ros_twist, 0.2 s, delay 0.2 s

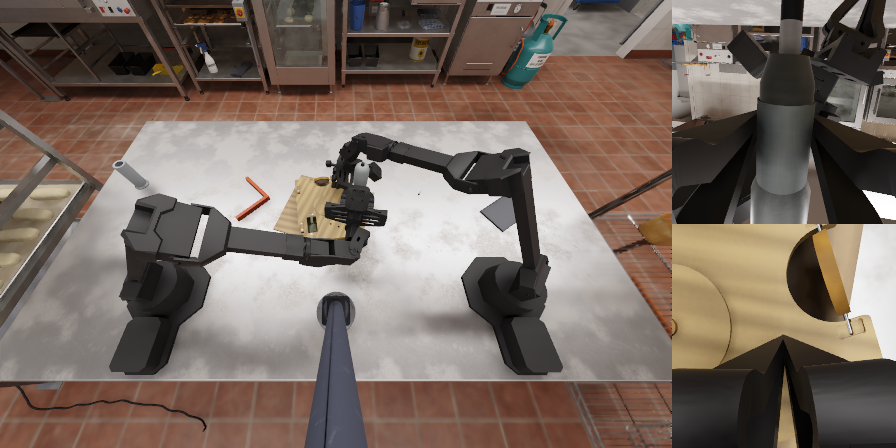R 407 5 809, 3 35 -94, 100 -10 0, 0. L 291 -62 937, 98 -17 -12, 17 99 0, 29. Head 0 60. Camera -93 0 1412, 50 0 -87, 0 -100 0

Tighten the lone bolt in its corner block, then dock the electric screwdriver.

right_twist: {linear: {x: 0.000, y: 0.000, z: 0.000}, angular: {x: 0.00, y: 0.00, z: 0.00}}
right_gripper: {position: 0.000}
left_twist: {linear: {x: 0.001, y: 0.002, z: -0.009}, angular: {x: -0.01, y: 0.01, z: 0.01}}
left_gripper: {position: 0.019}
head: {pan: 0.00, tilt: 0.00}
